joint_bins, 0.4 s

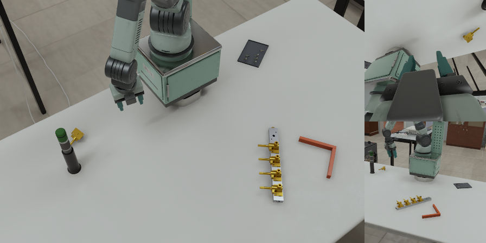R joints 50 19 -10 135 -5 40 -40, 126 -277 222, -22 15 -97, -26 -96 -9, 56. Camera 962 -648 1276, -50 35 -79, 57 82 0

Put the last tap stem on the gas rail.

192 161 138 87 134 142 42 153
